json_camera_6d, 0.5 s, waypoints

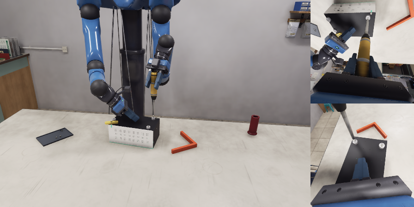R -94 70 1091, 69 62 36, 14 38 -91, 0. L -14 -82 1039, -30 93 -21, 89 19 -41, 34. Base. Camera 609, 1 -92 -39
{"right": {"position": [-0.094, 0.070, 1.091], "rotation": [0.708, -0.684, -0.177, 0.139, 0.381, -0.914], "gripper": 0.000}, "left": {"position": [-0.014, -0.082, 1.039], "rotation": [0.341, 0.311, 0.887, 0.891, 0.195, -0.411], "gripper": 0.034}, "base": [0.000, 0.000, 0.000]}

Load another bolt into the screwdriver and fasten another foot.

{"right": {"position": [-0.094, 0.075, 1.094], "rotation": [0.712, -0.679, -0.178, 0.139, 0.385, -0.912], "gripper": 0.001}, "left": {"position": [-0.014, -0.075, 1.041], "rotation": [0.341, 0.310, 0.888, 0.891, 0.195, -0.410], "gripper": 0.024}, "base": [0.000, 0.000, 0.000]}
